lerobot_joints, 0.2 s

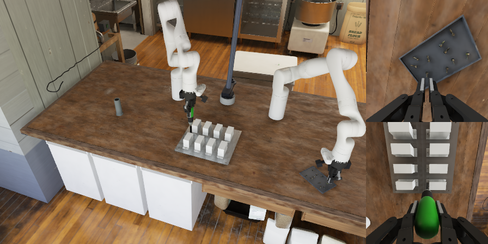R joints 16 27 -21 93 10 62 49, 452 -98 208, 0 1 -100, 100 -2 0, 34. L joints -43 52 -17 78 17 52 94, 534 647 46, 0 0 -100, -95 -30 0, 7. Camera 1689 368 1190, -72 -30 -62, -36 93 -3
{"right_j1.pos": 15.8, "right_j2.pos": 27.1, "right_j3.pos": -21.1, "right_j4.pos": 92.6, "right_j5.pos": 10.0, "right_j6.pos": 62.2, "right_j7.pos": 49.3, "right_grip.pos": 40, "left_j1.pos": -43.0, "left_j2.pos": 52.3, "left_j3.pos": -17.2, "left_j4.pos": 77.9, "left_j5.pos": 17.3, "left_j6.pos": 52.2, "left_j7.pos": 94.1, "left_grip.pos": 8}

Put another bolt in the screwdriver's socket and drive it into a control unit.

{"right_j1.pos": 15.9, "right_j2.pos": 27.2, "right_j3.pos": -21.1, "right_j4.pos": 92.7, "right_j5.pos": 10.1, "right_j6.pos": 61.9, "right_j7.pos": 49.2, "right_grip.pos": 29, "left_j1.pos": -43.0, "left_j2.pos": 52.2, "left_j3.pos": -17.2, "left_j4.pos": 77.9, "left_j5.pos": 17.3, "left_j6.pos": 52.2, "left_j7.pos": 94.1, "left_grip.pos": 10}
